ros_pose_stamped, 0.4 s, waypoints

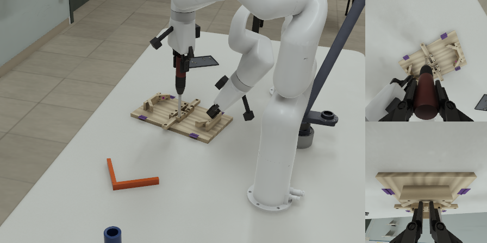R 281 11 75, 52 -16 -84, 29 96 0, 11. L 400 23 236, 0 -1 -100, 69 -72 1, 34. Camera 65 1464 896, 19 -84 -51, -97 -24 4
right_pose: {position: {x: 0.2809, y: 0.0111, z: 0.0749}, orientation: {x: 0.143, y: 0.948, z: -0.041, w: 0.282}}
right_gripper: {position: 0.0112}
left_pose: {position: {x: 0.4002, y: 0.0228, z: 0.2356}, orientation: {x: 0.928, y: 0.373, z: -0.003, w: 0.004}}
left_gripper: {position: 0.0338}

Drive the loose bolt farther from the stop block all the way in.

right_pose: {position: {x: 0.2795, y: 0.0087, z: 0.0689}, orientation: {x: 0.143, y: 0.948, z: -0.042, w: 0.281}}
left_pose: {position: {x: 0.3990, y: 0.0252, z: 0.2293}, orientation: {x: 0.928, y: 0.372, z: 0.000, w: 0.008}}
left_gripper: {position: 0.0000}
